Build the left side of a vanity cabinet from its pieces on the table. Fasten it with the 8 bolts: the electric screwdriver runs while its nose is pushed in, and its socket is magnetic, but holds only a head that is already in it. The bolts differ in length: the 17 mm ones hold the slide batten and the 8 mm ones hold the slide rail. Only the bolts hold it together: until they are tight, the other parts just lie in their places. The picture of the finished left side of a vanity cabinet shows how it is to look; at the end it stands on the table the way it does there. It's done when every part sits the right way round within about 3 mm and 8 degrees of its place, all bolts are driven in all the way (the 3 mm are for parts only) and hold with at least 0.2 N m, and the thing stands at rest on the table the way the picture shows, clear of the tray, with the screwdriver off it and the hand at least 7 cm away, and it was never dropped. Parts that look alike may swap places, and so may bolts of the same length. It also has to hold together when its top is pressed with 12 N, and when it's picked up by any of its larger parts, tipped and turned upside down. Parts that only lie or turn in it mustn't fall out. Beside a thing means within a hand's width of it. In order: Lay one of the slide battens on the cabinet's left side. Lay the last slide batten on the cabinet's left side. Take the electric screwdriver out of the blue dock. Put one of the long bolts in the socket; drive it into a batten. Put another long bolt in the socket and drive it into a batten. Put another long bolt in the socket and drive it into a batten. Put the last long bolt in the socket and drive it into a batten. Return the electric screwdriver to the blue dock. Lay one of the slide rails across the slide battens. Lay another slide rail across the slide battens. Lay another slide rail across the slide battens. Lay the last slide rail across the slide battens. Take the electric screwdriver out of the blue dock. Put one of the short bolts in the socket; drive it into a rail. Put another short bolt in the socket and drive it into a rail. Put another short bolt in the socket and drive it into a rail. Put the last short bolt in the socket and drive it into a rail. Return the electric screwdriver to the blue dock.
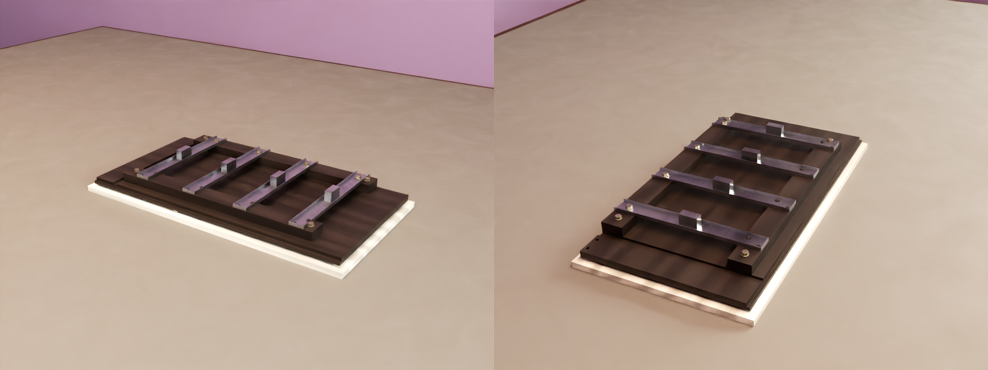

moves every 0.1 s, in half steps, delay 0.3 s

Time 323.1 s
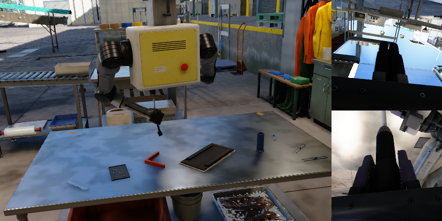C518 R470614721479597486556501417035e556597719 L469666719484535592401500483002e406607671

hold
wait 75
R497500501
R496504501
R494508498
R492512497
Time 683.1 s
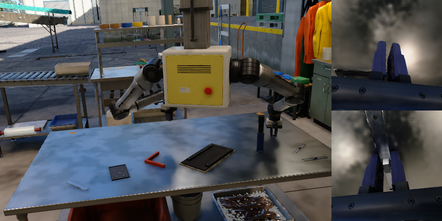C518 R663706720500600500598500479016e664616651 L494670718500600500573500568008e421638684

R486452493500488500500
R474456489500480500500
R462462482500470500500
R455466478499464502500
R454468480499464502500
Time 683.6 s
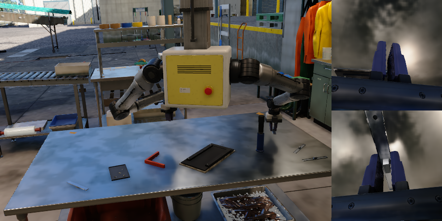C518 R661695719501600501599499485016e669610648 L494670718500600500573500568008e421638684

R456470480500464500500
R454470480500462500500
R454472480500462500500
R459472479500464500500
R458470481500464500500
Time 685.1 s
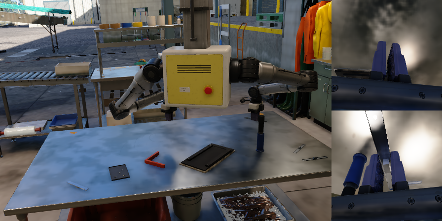C518 R626670704500600501563499578016e675598643 L494670718500600500573500568008e421637684

R465478484498464499500e499486515
R465478484500462500500
R467476486500462500500
R469478485500464500500
R470480488500464500500
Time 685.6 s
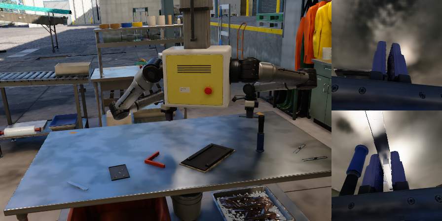C518 R617664699500600501531499595016e675596645 L494670718500600500573500568008e421637684

R470480488499464502500
R470480488497464501500
R470480488500462500500
R470480488500462500500
R473482486500464500500
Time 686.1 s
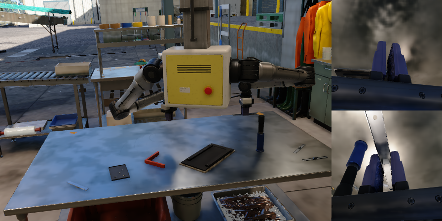C518 R608658695499600501497499600016e674594649 L494670718500600500573500568008e421637684

R474484489500464500500
R476484490500464500500
R476484490500462500500e493486521
R476484490500462500500
R476484490500464500500
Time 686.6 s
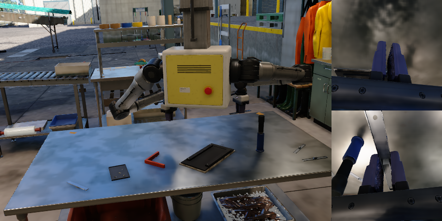C518 R600653692500600501462499593016e672592653 L494670718500600500573500568008e421637684

R478484490500464500500
R478486490500462500500
R480486491500464500500
R482486491498464499500
R482488491498462499500
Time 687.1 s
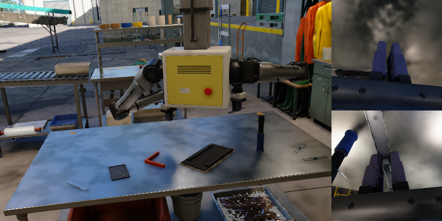C518 R594649689499600501432499573016e670589659 L494670718500600500573500568008e421638684

R482488491500464500500
R484488492500464500500
R483490494500462500500
R485490495500464500500
R486490493500464500500
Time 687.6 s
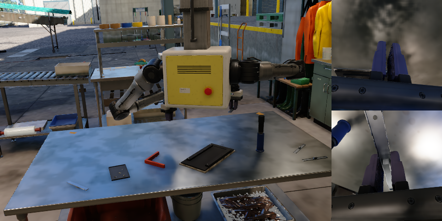C518 R589645686500600500411500545016e667587663 L494670718500600500573500568008e421638684

R486490493500464500500
R487490493500464500500e491484514
R489490496499462502500
R489492496499462502500
R489494494500464500500
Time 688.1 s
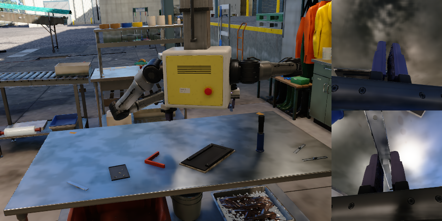C518 R585642684500600500401500512016e664585667 L494670718500600500573500568008e421638684

R489494494500464500500
R491494497500464500500
R492494497500462500500
R492494497500462500500
R492494497500464500500
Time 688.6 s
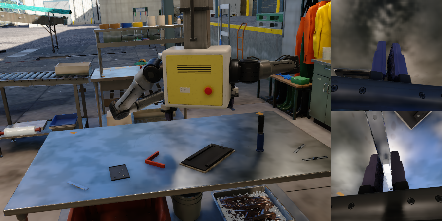C518 R582640683500600500403500476016e662582670 L494670718500600500573500568008e421638684

R494494498500464500500
R496496499500464500500
R497498497500464500500
R497498497500462500500
R496498499500462500500
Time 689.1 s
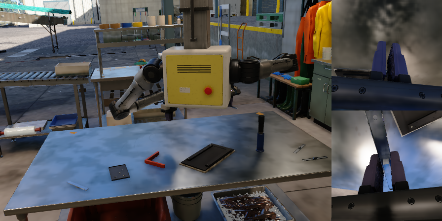C518 R580639682500600500417500444016e660580673 L494670718500600500573500568008e421638684

R498498499500466500500
R498500499500470500500
R500500500500478500500
R500498500500488500500
hold
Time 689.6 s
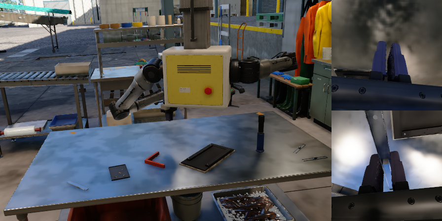C518 R579639682500600500441500419016e659578674 L494670718500600500573500568008e421638684

R500500500500498500500
hold
hold
hold
hold
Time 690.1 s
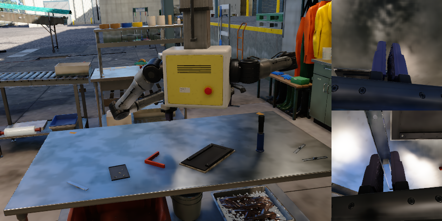C518 R579638682500600500448500414016e659577674 L494670718500600500573500568008e421638684

B499502498
B496510490
B490523476
B483536462
B478543454
B477542455
B481533464
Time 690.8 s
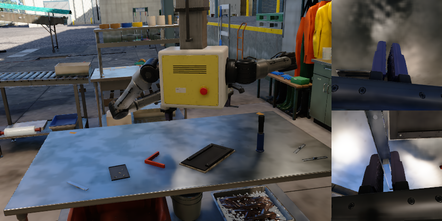C518 R576638679500600500444500417016e656577669 L493670720500600500576500565008e418638687

B488519479
hold
hold
hold
hold
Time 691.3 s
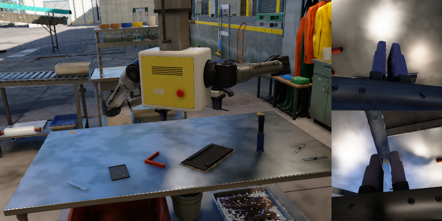C518 R562639669500600500434500425016e641577648 L485670720500600500584500555008e408637699

hold
hold
hold
hold
hold
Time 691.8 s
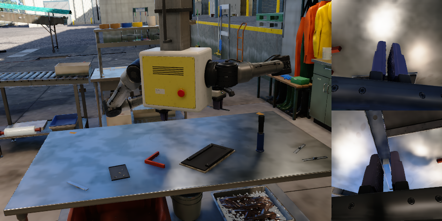C518 R563639669500600500434500425016e641577648 L486670720500600500584500555008e408638699

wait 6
R500502500
R500514500
R500532500
R500560500
R500586500
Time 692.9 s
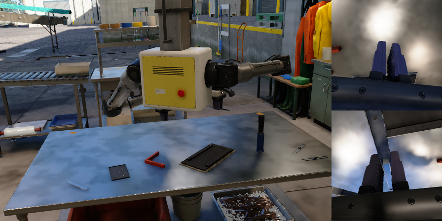C518 R563639669500600500434500425016e641577648 L486670720500600500584500555008e408638699

R500598500
R500602500
R500602500
R500602500
R500600500
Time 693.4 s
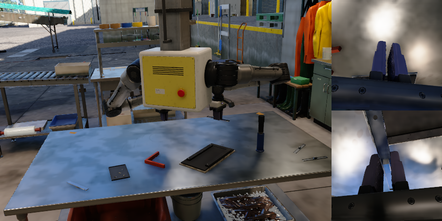C518 R564657669500600499434500425015e640590648 L486670720500600500584500555008e408638699

R500596500
R500574500
R500548500
R500522500
R500506500
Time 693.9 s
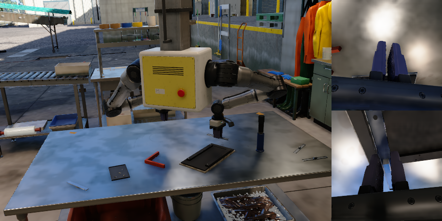C518 R564685669500600499434500425015e635606647 L486670720500600500584500555008e408638699

hold
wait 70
R500502500
R500510500
R500520500499500502500
R500528500
